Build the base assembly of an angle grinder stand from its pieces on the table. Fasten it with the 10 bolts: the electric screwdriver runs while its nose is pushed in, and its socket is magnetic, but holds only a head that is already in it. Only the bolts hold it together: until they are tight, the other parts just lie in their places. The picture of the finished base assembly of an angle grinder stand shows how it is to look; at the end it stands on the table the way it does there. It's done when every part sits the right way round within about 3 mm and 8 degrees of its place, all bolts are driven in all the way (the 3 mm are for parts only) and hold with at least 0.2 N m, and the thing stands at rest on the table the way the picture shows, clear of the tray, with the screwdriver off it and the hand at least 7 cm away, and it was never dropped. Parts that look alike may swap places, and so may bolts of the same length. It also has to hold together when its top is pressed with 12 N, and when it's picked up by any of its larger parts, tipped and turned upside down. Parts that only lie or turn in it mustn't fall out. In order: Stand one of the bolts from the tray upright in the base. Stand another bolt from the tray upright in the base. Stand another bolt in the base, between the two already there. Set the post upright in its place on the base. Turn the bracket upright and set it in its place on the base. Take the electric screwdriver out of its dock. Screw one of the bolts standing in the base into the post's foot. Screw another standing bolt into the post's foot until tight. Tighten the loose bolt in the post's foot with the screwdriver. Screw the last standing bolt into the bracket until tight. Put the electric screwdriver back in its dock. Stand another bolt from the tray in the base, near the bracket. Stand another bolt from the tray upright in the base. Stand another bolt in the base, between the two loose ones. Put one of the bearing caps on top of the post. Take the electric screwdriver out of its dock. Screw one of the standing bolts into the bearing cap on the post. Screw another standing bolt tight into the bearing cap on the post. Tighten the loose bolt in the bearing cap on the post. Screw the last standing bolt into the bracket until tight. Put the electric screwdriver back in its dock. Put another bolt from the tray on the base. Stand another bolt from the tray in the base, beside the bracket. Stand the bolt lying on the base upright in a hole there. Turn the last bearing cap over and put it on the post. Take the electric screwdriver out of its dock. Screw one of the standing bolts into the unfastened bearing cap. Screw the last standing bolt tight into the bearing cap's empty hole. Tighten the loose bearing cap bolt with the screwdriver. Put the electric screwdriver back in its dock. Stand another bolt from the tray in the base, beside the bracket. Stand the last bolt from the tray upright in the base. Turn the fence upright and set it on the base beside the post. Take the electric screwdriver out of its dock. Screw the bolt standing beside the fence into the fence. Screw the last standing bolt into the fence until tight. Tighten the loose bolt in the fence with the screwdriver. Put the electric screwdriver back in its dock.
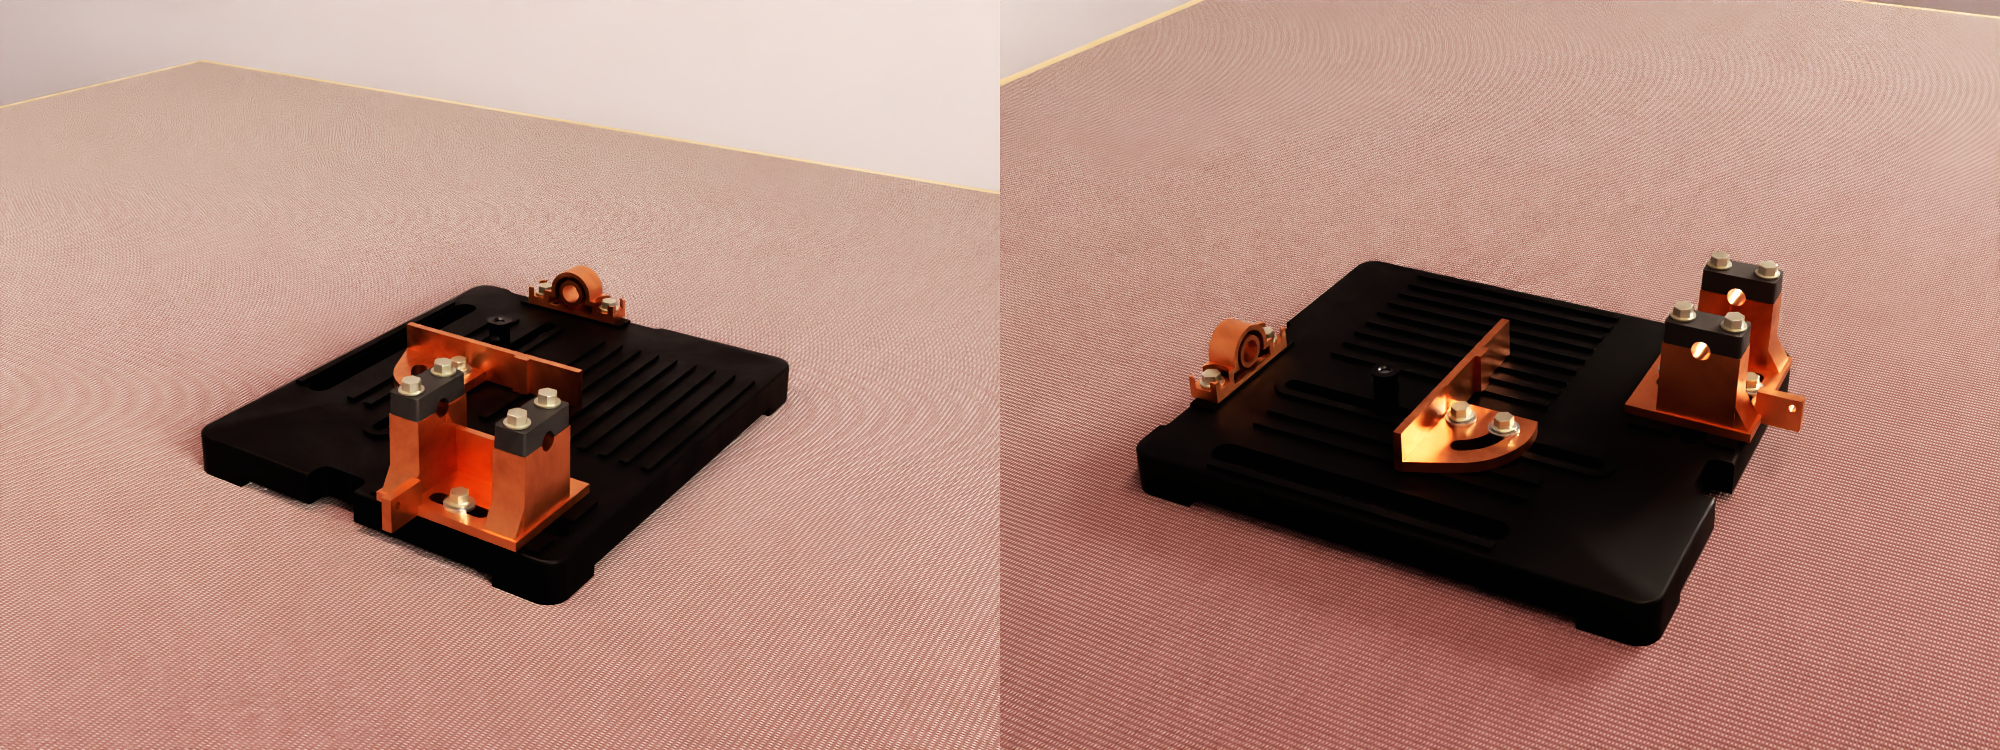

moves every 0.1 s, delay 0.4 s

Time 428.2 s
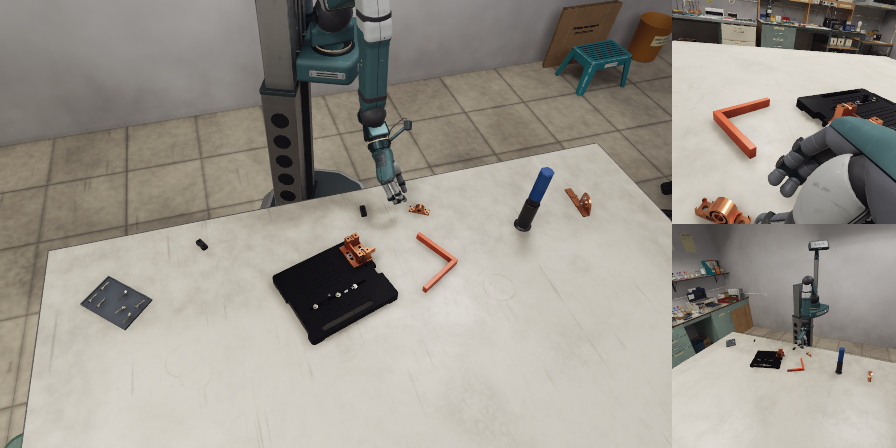C549 R547744490555581480468498405025t515527625i524567625m507567625e520617543

hold
hold
hold
hold
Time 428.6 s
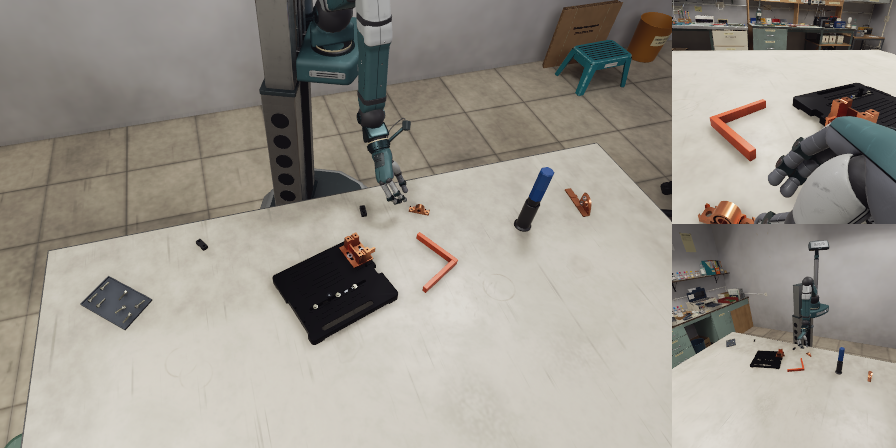C549 R547744490557579478466499406025t515527625i524567625m507567625e520617543

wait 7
R503500499
R507500499500499500500
R512501497501498500500
R516501496501497501500
R518504495501496501500
R518507496501497500500
R514512497501498500500
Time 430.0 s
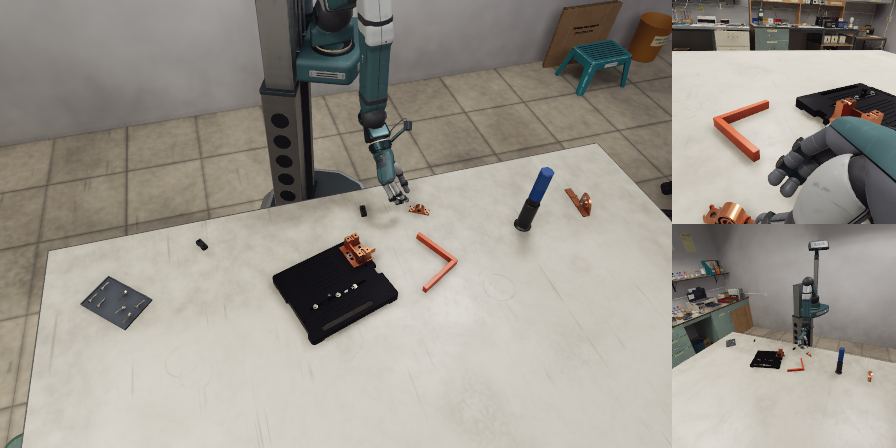C549 R550744489558579479467500406025t515527625i524567625m507567625e521618543

R509516498
R506517498500499500500
R504515499
R503511499
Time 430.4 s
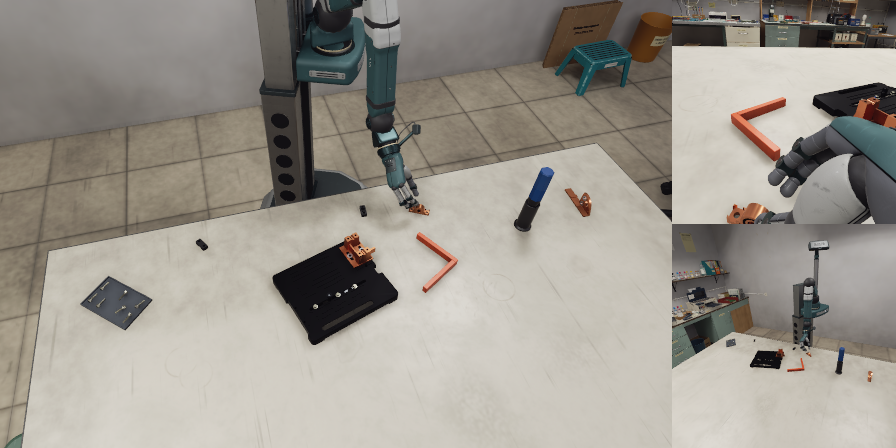C549 R557747487558580483471501404025t515527625i524567625m507567625e525620542

R502508500
R502505500
hold
R500500500500500500500
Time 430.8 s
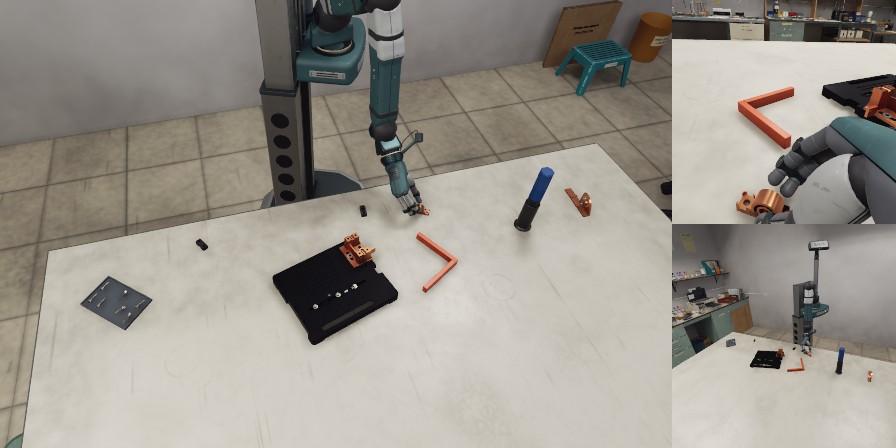C549 R559753487558580484472501404025t515527625i524567625m507567625e527626539

hold
Rm500501500
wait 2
Rt500506500i500496500m500495500
Rm500495500
Ri500496500m500495500
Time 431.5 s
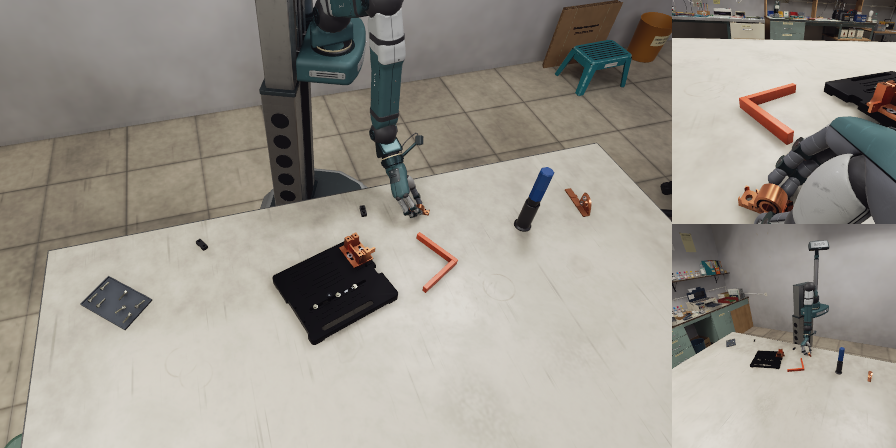C549 R559754487558580484472501404026t515526625i524567625m507567625e528627539

Rt500505500i500496500m500495500
Rt500505500i500496500m500495500
Ri500496500m500495500
Rt500500499m499500500
Rt500505498i499499499m499498498
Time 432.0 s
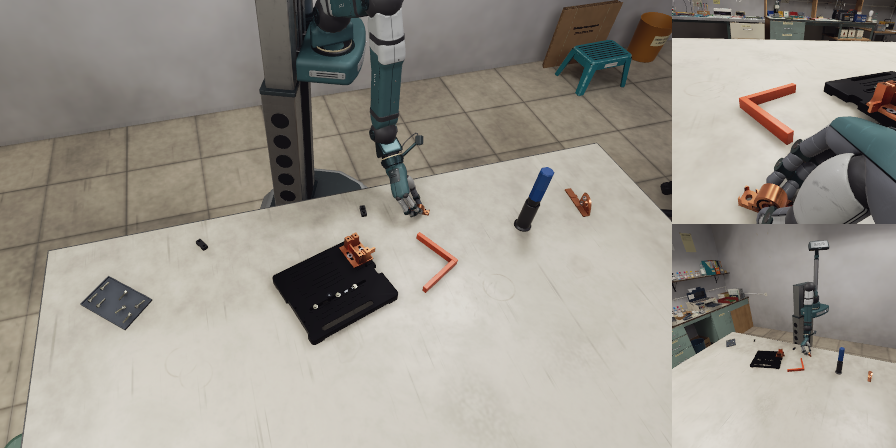C549 R559754487558580484472501404015t515533625i524562625m507562625e528627539

Rt501510497i499497499m499496498
Rt501514496i499496499m500494498
Ri499496499
Rt500510497i499495498m500494498
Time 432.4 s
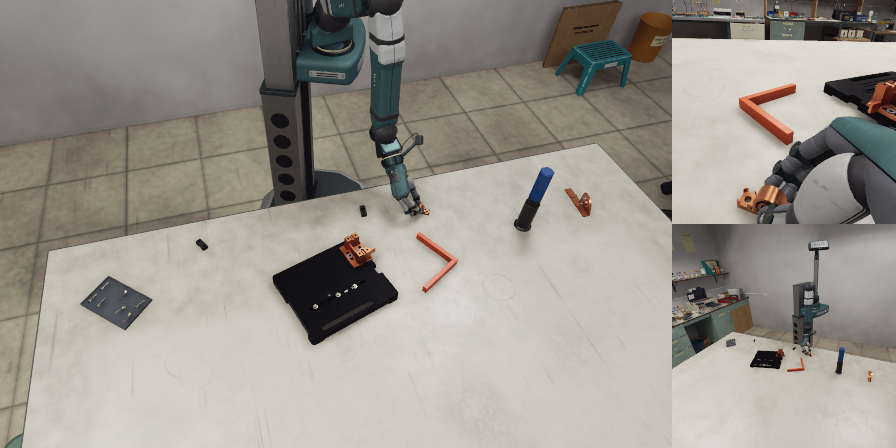C549 R559754487558580484472501404012t515533624i524560625m506560625e527627539

hold
hold
R500497500
R500492500
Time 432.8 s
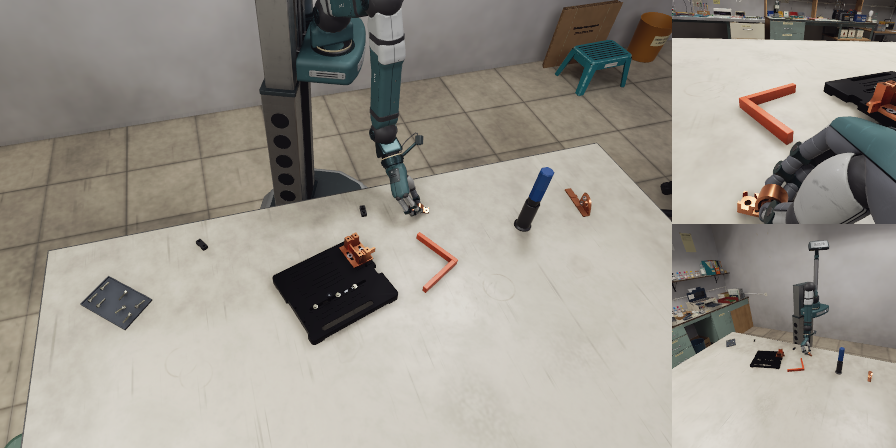C549 R559754487558580484472501404008t516536624i523560625m506560625e527627539

R500484500
R500476500
R500475500
R500481500
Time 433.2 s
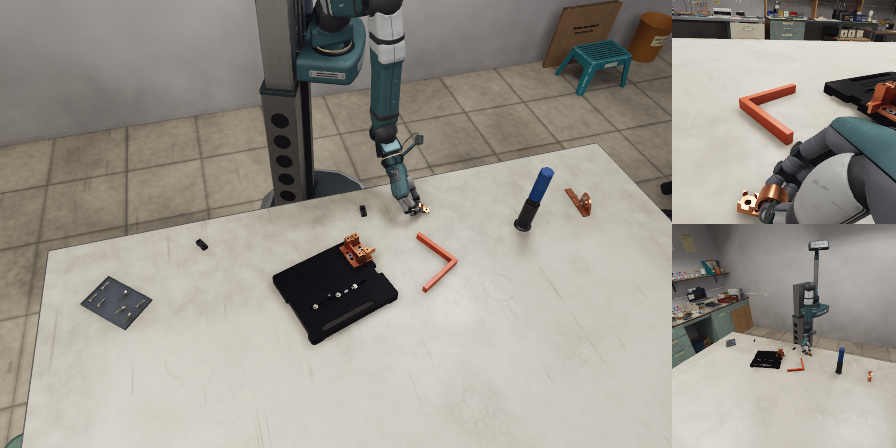C549 R559753487558580484472501404008t516536624i523559625m506559625e527626539

R501489500
hold
hold
hold
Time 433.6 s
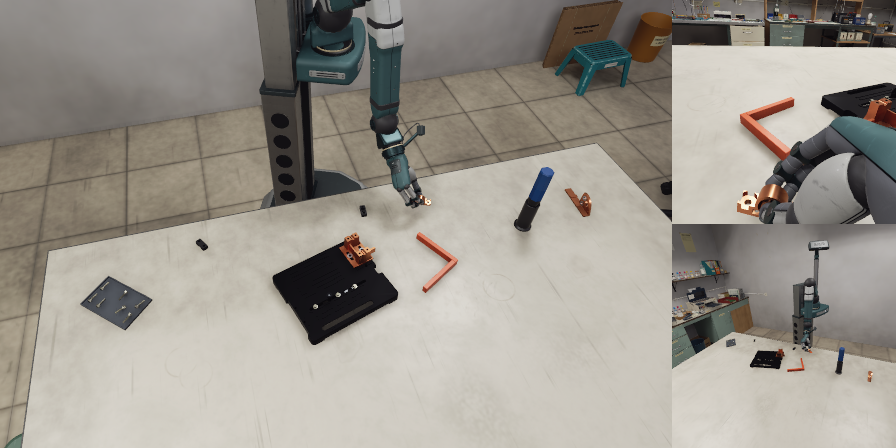C549 R559744487558580484472501404008t516536624i523559625m506559625e525618544

hold
Rt499510497
hold
Ri500496499
Rt500510497
Rm500494497
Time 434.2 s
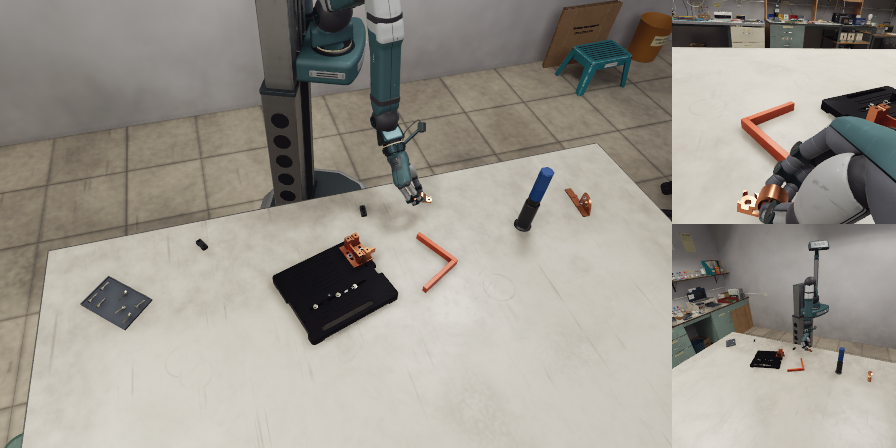C549 R559743487558580484472501404008t515536624i523559625m506559625e525617545

hold
hold
hold
hold
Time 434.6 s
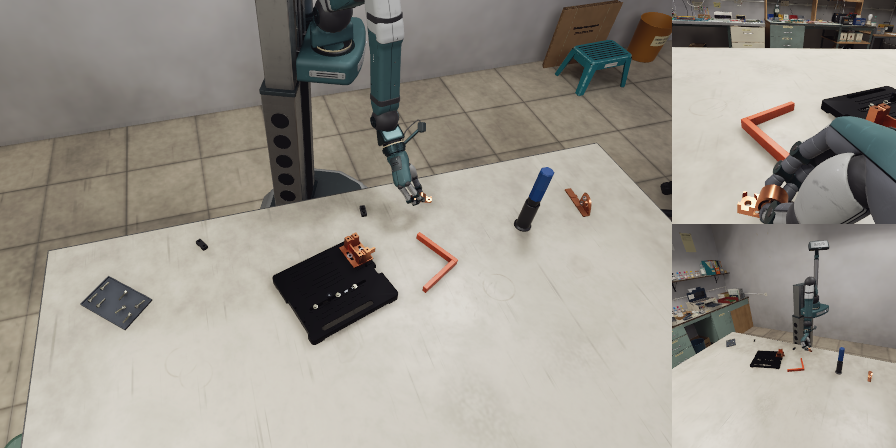C549 R559743487558580484472501404008t515536624i524559625m506559625e525617545

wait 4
R499500499
R498499495
R496499489499501500500
R493499479499503500500
R489499471499504501500t501510497
R486498465499504501500
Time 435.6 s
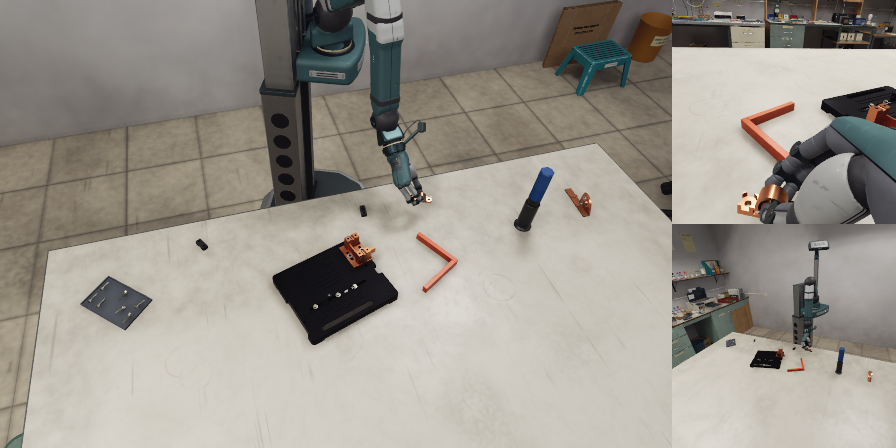C549 R559743487558580484472501404008t515536624i524559625m507560625e525618544

R484498463499505501500
R483499461499505501500
R481499459499505501500
R479498459498505501500
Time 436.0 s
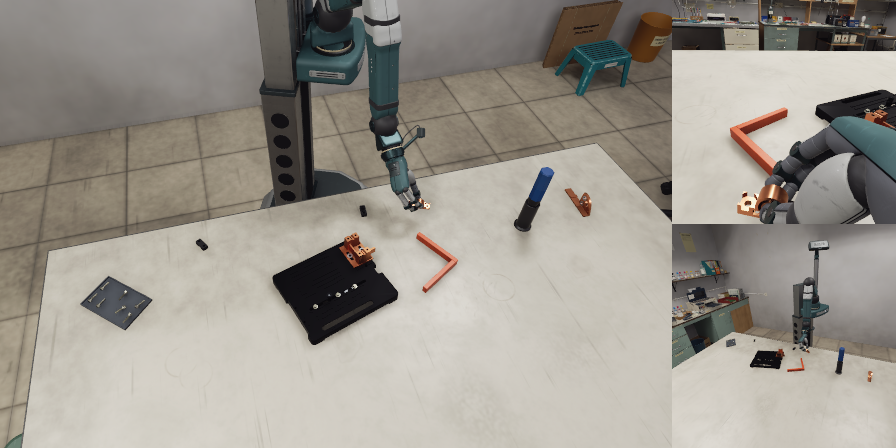C549 R555742475557580480468499405008t515536624i524559625m507559625e522619542

R477497460498505501500
R475497461499505501500
R473498462499505501500
R471498463499506501500
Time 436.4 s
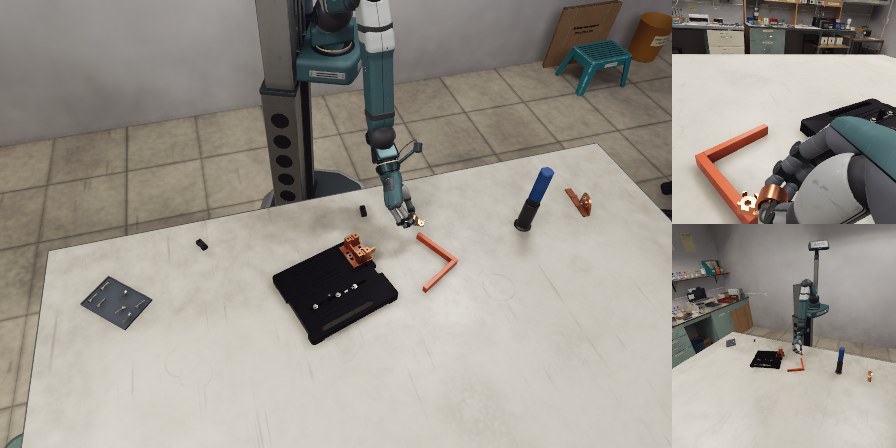C549 R549742461555580476462498407008t515536624i524559625m507559625e517624537

R470497463498506501500
R469497462498505501500
R467498462498505501500
R465499463499505501500
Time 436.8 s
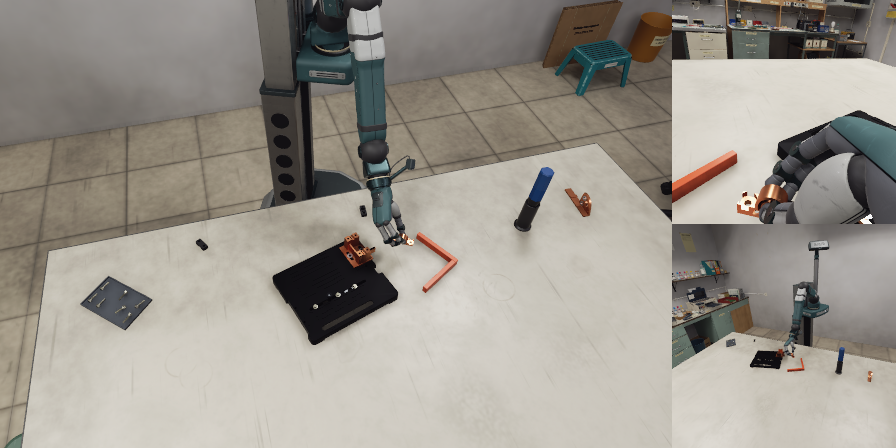C549 R539741445552580471456496410008t515536624i524559625m507559625e512628533

R464498464499505501500
R462497464499506501500
R461497465498506501500
R459498466498505501500
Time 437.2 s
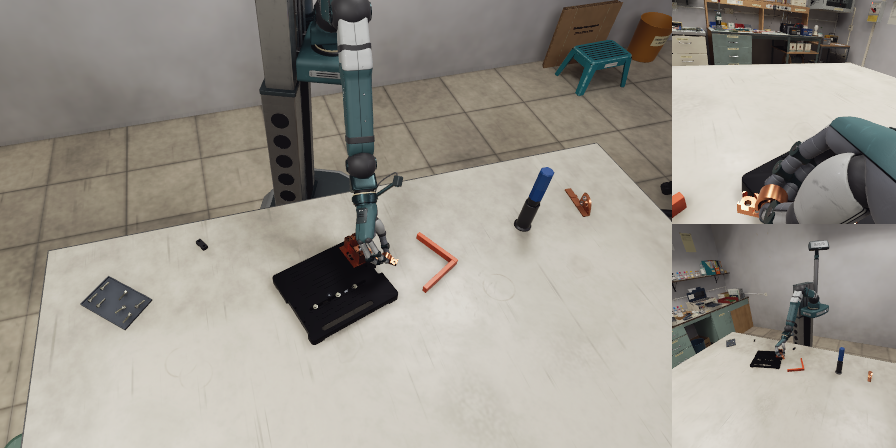C549 R527740429549580466450494414008t515536624i524559625m507559625e506635529

R458498468499505501500
R460498472499505501500
R467498477499504501500
R476499484499503501500
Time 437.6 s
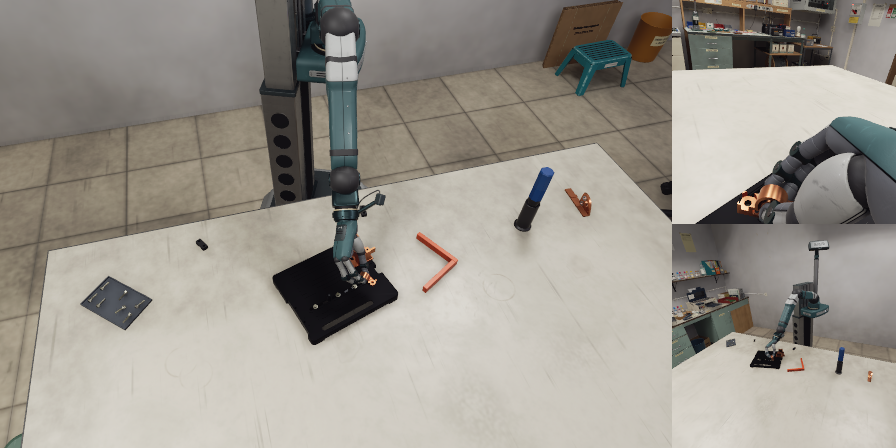C549 R512740414545581462443493418008t515536624i524559625m507559625e500644525

R484499490
hold
R497499499
hold
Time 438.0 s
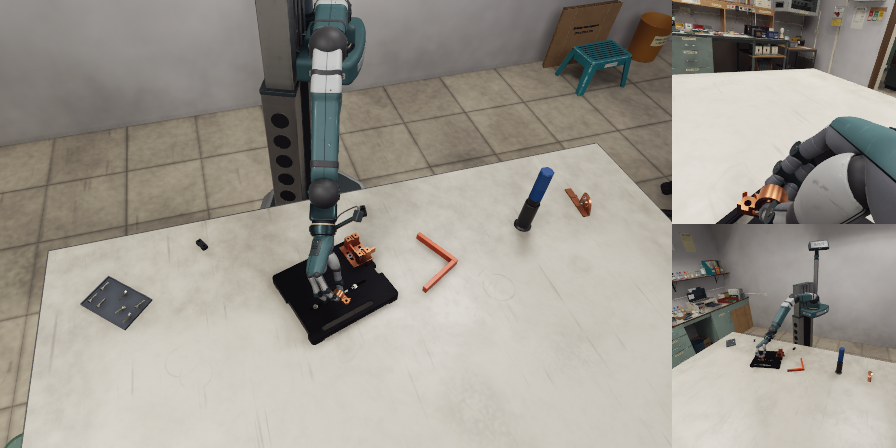C549 R497739403541581459439491422008t515536624i524559625m507559625e494653523

hold
hold
hold
hold
R497500500500501500500 B500500493
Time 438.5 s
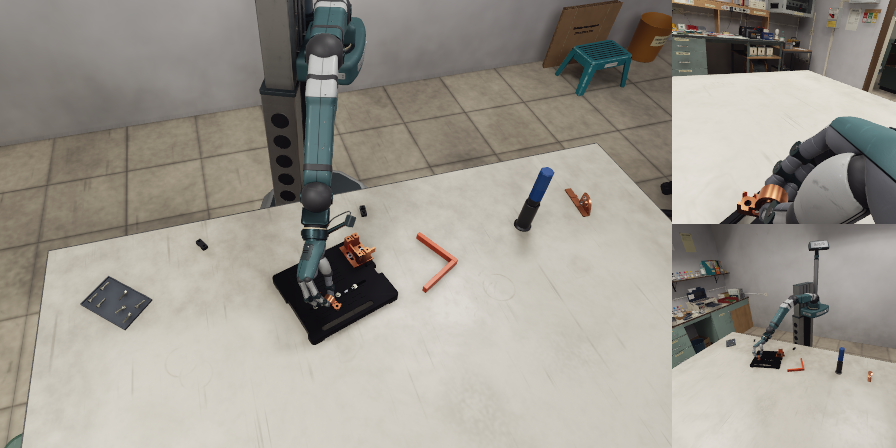C549 R494739401541581458438491422008t515536624i524559625m507559625e493655523

R487500499500502500500 B500500480
R472500499500504500500 B500500467
R467500500500505500500 B500500466
R482500501 B500500479
R510500500500499500500 B504500494
R529500499500496500500 B514500501
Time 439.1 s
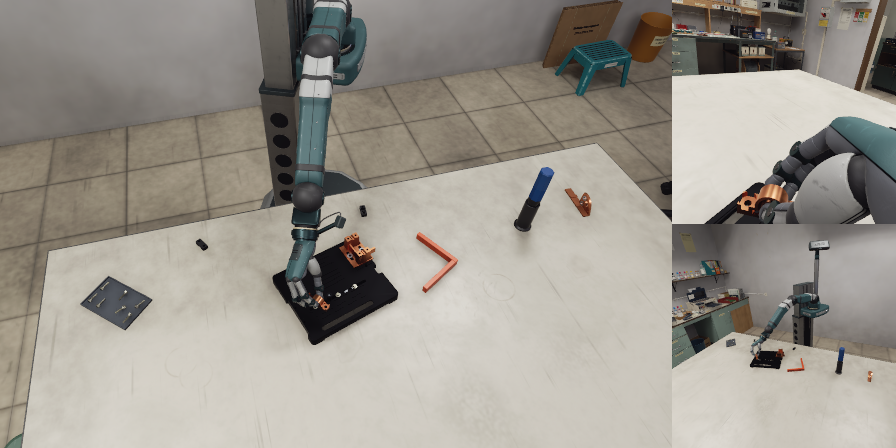C549 R474739401536581454430491429008t515536624i524559625m507559625e487655523

R529500499500496501500 B526500501
R519500499 B538500501
R508499499500499500500 B547500501
B556500500
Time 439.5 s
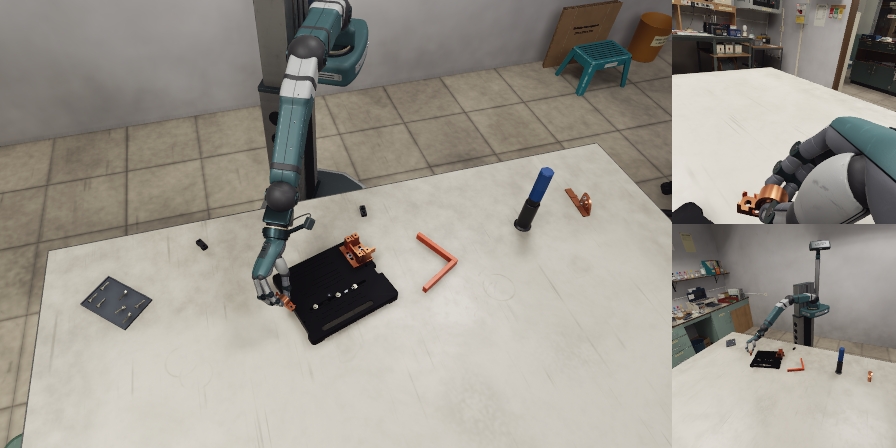C549 R473739401536581453429491430008t515536624i524559625m507559625e486655522

B563500500
R501500500 B568500500
B569500500
B569500500
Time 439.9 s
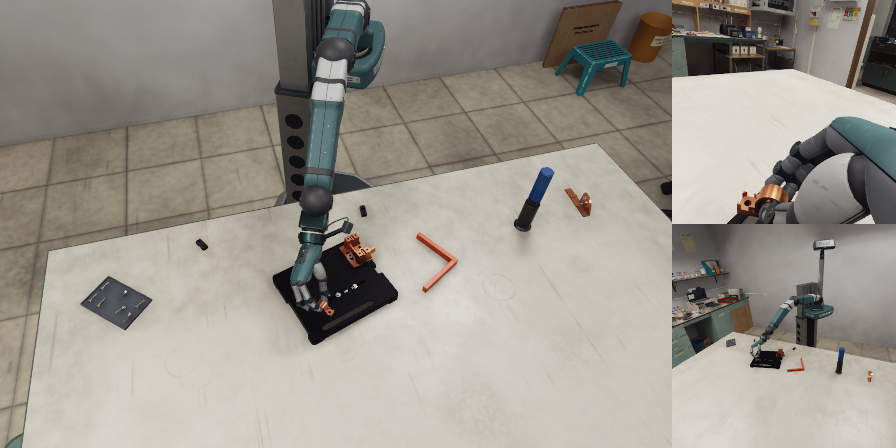C549 R499739396537581454431491428008t515536624i524559625m507559625e506655518

B567500500
B562500500
B556500500
B547500500
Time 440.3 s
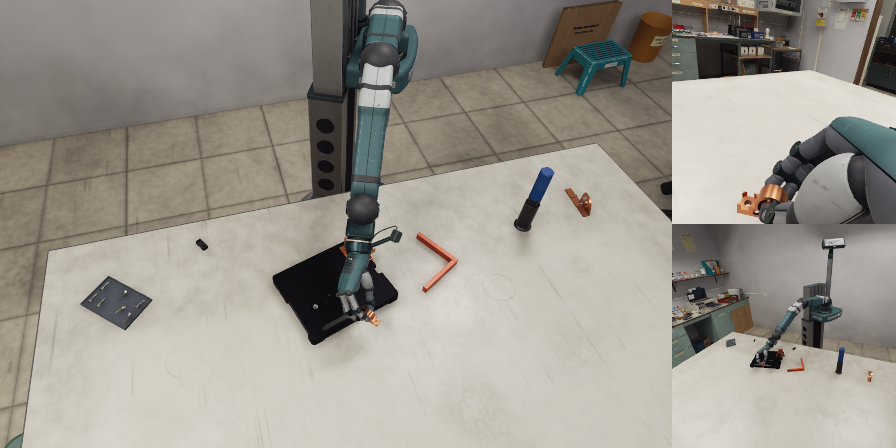C549 R524739390537581454431491428008t515536624i524559625m507559625e533655511

B537500500
B526500500
B514500500
R498500501 B504500495
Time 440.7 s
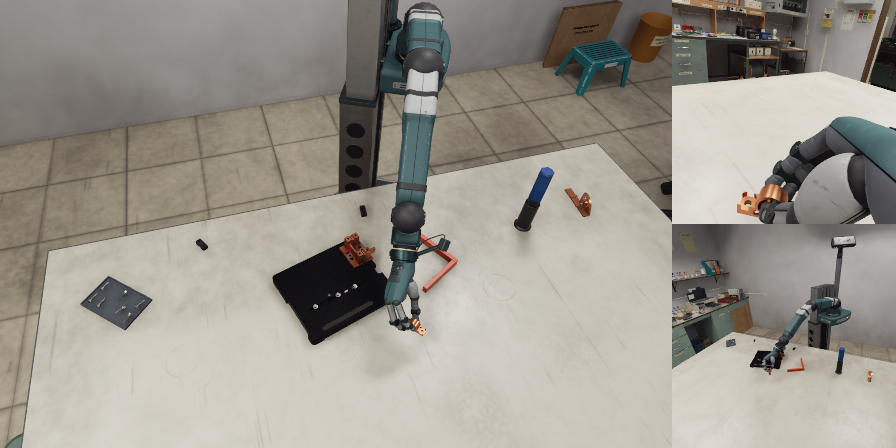C549 R547739384537581454431491428008t515536624i524559625m507559625e556655506

R489500501500501500500 B499500483
R472499502500504500500 B499500465
R457500504500506500500 B500500448
R450500507500507500500 B500500436
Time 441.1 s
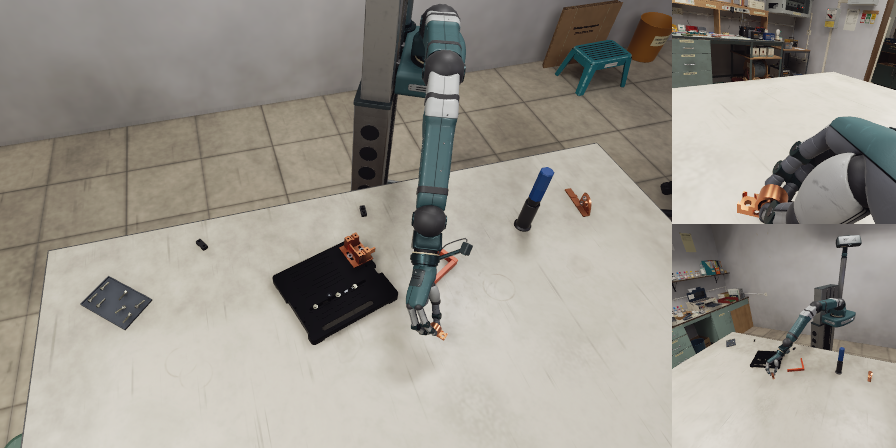C549 R551739383536581454431491429008t515536624i524559625m507559625e563655504

R455500509500506500500 B500500430
R467500509500505500500 B500500429
R483500506 B500500434
R499500501 B500500444
